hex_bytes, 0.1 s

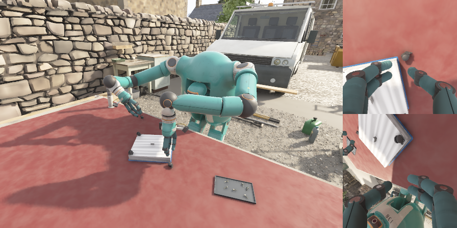R -181 419 899, 67 71 -20, -47 62 63, 28, tips 0 -23 146, 12 22 147, -12 22 146. L -1 474 626, 2 100 -2, -30 -1 -95, 28, tips 0 23 145, 12 -22 146, -12 -22 147. Base. Camera 1312, 1 43 90, 100 -2 0

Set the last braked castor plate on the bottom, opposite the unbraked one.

800800800800800800C738008008008008008008008008008108128178067F798AC53800800800800800800800800800800800800
